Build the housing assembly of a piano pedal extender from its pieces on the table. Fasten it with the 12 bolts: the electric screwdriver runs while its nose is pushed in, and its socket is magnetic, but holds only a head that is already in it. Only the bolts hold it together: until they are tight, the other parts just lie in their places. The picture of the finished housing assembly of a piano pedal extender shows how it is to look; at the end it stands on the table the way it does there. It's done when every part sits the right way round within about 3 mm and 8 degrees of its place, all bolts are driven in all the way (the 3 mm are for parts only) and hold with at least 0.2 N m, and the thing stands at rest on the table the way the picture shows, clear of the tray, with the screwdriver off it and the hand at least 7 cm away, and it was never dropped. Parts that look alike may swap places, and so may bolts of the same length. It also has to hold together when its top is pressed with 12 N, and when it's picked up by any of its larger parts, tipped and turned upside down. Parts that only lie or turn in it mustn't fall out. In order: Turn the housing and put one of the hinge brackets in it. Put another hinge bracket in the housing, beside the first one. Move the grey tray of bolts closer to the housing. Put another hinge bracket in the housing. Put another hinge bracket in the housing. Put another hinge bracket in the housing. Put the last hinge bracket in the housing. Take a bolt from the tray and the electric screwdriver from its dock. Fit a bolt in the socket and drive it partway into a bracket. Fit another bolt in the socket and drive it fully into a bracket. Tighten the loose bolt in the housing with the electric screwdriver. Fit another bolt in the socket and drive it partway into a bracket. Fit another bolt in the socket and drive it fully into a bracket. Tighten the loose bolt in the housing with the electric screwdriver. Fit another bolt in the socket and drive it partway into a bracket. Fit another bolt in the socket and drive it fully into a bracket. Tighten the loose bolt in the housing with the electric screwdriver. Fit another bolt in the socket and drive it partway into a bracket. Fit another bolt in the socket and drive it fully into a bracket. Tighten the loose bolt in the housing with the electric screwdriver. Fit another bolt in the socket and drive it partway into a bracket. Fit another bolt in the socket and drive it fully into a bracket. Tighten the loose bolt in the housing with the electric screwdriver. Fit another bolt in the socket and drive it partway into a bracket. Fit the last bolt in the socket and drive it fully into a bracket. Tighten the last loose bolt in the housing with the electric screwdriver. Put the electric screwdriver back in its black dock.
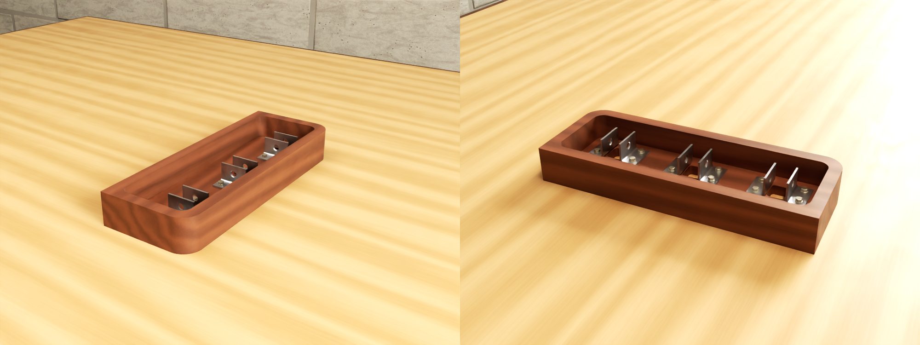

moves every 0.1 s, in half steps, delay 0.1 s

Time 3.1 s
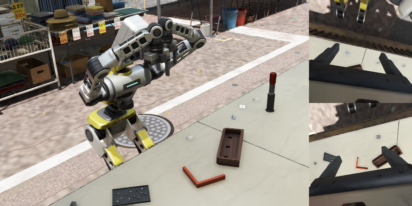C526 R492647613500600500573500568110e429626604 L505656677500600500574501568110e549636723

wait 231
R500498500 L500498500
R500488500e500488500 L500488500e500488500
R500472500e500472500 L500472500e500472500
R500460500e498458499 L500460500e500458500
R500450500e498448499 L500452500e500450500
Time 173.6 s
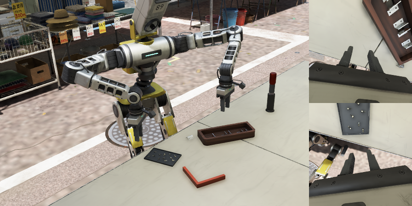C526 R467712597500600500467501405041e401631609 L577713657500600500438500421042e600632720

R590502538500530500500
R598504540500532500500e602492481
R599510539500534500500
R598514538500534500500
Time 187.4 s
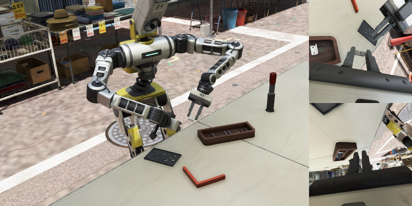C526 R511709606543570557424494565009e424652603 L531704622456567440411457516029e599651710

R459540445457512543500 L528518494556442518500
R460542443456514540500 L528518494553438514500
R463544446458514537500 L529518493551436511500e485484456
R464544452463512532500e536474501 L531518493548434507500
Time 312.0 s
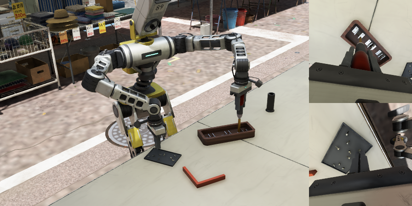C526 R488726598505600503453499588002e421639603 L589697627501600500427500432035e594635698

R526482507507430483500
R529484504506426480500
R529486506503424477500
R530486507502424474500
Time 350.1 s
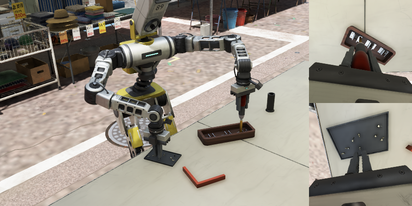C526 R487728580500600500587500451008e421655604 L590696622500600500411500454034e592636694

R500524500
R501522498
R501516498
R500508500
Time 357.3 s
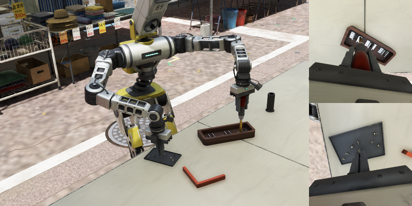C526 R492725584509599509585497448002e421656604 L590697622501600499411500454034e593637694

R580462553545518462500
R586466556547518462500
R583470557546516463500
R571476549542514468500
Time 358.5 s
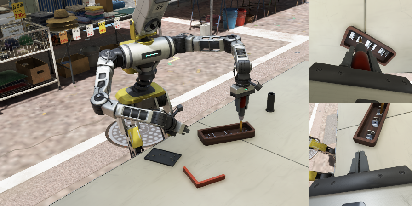C526 R523712606558561553568499427002e426670607 L590697622501600499411500454034e593637694

hold
hold
hold
hold
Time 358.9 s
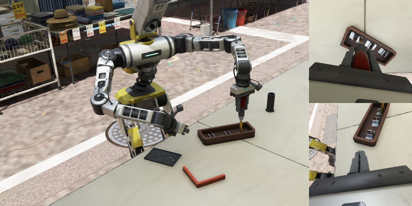C526 R523712606558562553568499427002e426670607 L590697622501600499411500454034e593637694

hold
hold
hold
hold
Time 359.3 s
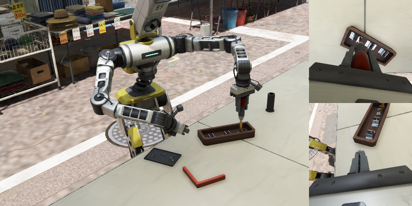C526 R523712606558562553568499427002e426670607 L590697622501600499411500454034e593637694

hold
hold
hold
hold
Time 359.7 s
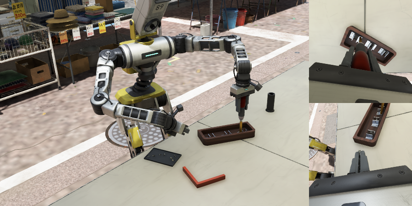C526 R523712606558562553568499427002e426670607 L590697622501600499411500454034e593637694

hold
hold
hold
hold
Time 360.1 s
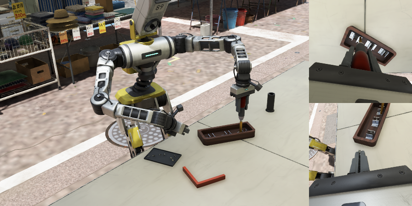C526 R523712606558562553568499427002e426670607 L590697622500600500412500453034e593637694

hold
L500506500
L501502503498500499500
L497498510492500498500
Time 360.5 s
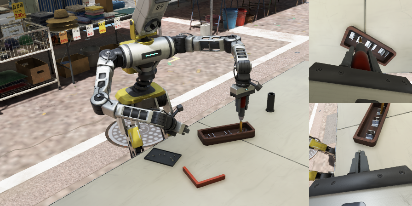C526 R523712606558562553568499427002e426670607 L590697622501600499411500454034e593637695

L496498520484500496500e522492548
L495500531475500496500
L493504539469500495500
L492506541466500491500
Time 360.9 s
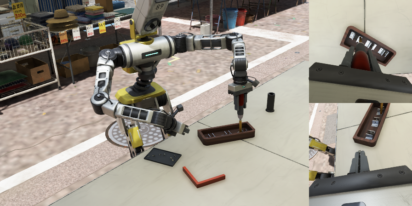C526 R523712606558562553568499427002e426669608 L589697626503599487411497454034e597636705

L491508538468500492500
L492510537470500493500
L492510532473500495500
L493506526480502496500
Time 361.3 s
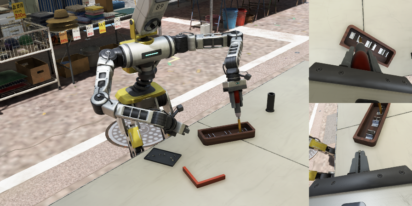C526 R523712606558562553568499427002e426669608 L587699635509592461411490455034e602639725

L495502518486502497500
L497498514
L498494512497500501500
L496494512
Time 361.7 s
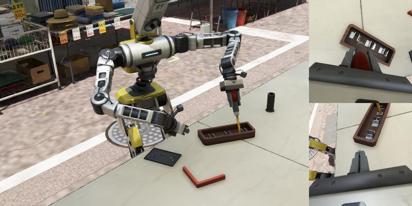C526 R523712606558562553568499427002e426669608 L586700639511587451410487457034e602641734

L497494510
L499496506
hold
hold
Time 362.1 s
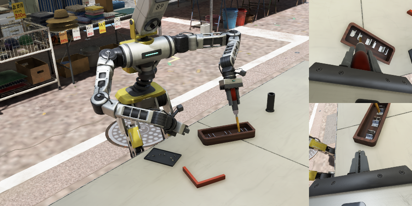C526 R523712606558562553568499427002e426669608 L586699641510586451411486457034e601641736

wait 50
L500496500
L500492496504500500500
L502486488511500501500
L503484481519502503500
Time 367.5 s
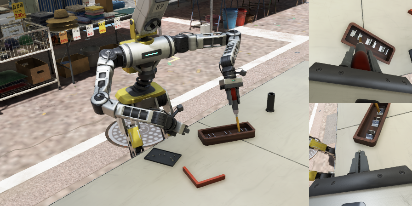C526 R523712606558562553568499427002e426669608 L586698641510588453411487457034e601641736

L506484476523502503500
L507484474525502504500e497476433
L508486472527502505500
L508490472527502505500
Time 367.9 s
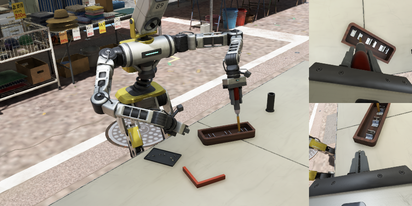C526 R523711606558562553568499427002e426669608 L587695635507595470410492457034e601637723

L509494471529502506500
L509492471527502505500
L505496473523502503500
L502498479519502503500
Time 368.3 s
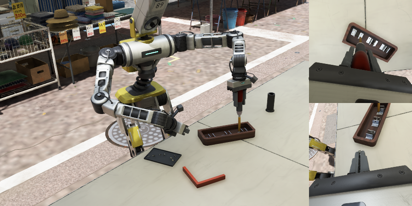C526 R523712606558562553568499427002e427668608 L589694629502600491410498457034e598635707

L503502486512500502500
L501502494506500501500
L501502498
hold
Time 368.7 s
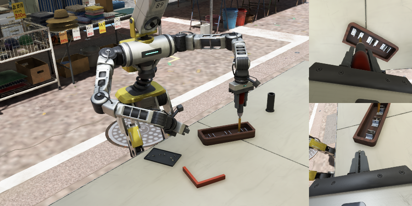C526 R523712606558562553568499427002e427668608 L589695626501600499409500458034e595635698

hold
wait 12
L499498502
L499500502
L499502502
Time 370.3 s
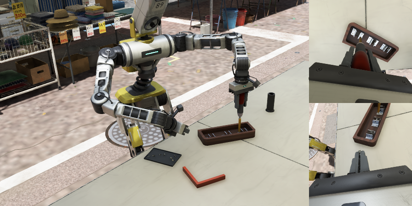C526 R523712606558562553568499427002e427668608 L589695626501600499409500458034e595635699

L499504502
L499506502
L499504502
hold
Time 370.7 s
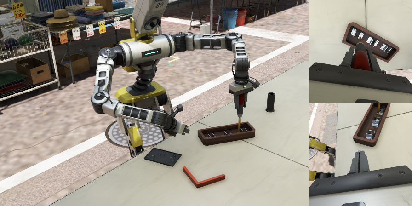C526 R523712606558562553568499427002e427668608 L589696626501600499409500458034e595635699

hold
hold
hold
hold
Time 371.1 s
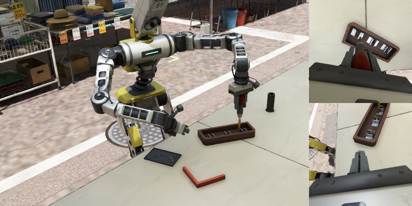C526 R523712606558562553568499427002e427668608 L589696626501600499409500458034e595635699

hold
hold
hold
hold
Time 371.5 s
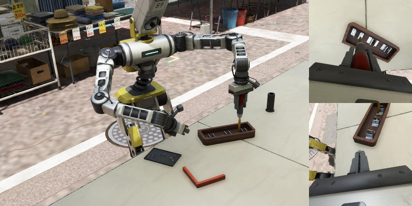C526 R523712606558562553568499427002e427668608 L589696626501600499409500458034e595635699

hold
hold
hold
hold
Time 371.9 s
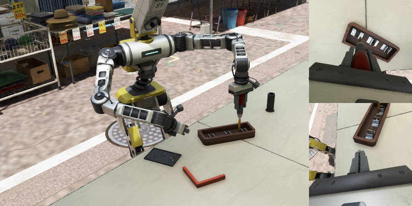C526 R523712606558562553568499427002e427668608 L589696626501600499409500458034e595635699

hold
L500500500
L498502499
L498506499
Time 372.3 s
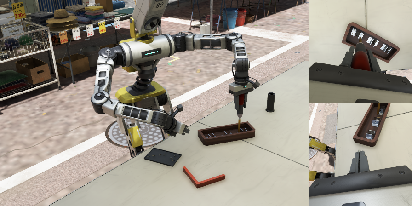C526 R523712606558562553568499427002e427668608 L589696626501600499409500458034e595635699

L500510500502500501500
L500514500
hold
L499510502
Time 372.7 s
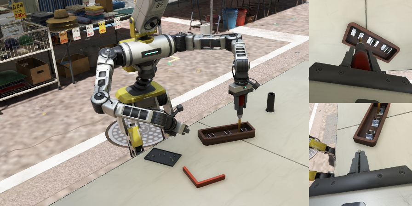C526 R523712606558562553568499427002e427668608 L589697626501600499409500457034e595636698

hold
hold
hold
hold
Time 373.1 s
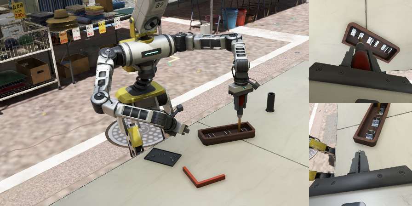C526 R523712606558562553568499427002e427668608 L589697626501600499409501458034e595636698

hold
hold
hold
hold
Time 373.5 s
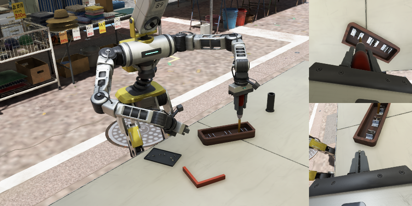C526 R523712606558562553568499427002e427668608 L589697626501600499409501458034e595636698

hold
hold
hold
hold
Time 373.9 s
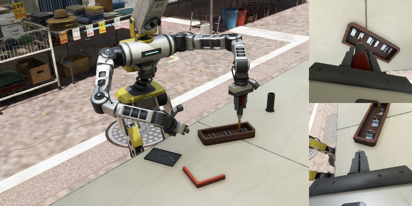C526 R523712606558562553568499427002e427668608 L589697626501600499409501458034e595636698

hold
hold
L499506502
L501502503499500502500
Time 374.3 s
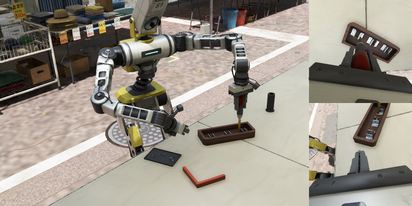C526 R523712606558562553568499427002e427668608 L589697626501600499410500457034e595636698

L500498509493500501500
L499496520485500499500
L499500531475500500500
L499504540468500501500
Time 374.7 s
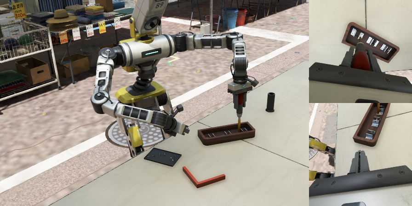C526 R523712606558562553568499427002e427668608 L589697629501600490410497457034e597636704

L499506545464500499500
L500510543467500498500
L499510540469500499500
L498510535473500499500
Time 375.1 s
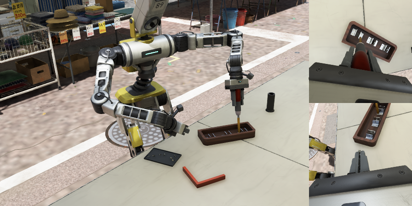C526 R523712606558562553568499427002e427668608 L589699638502593463410486460034e602639727

L499508524479500498500
L499502515485502499500
L498496512
L498492512
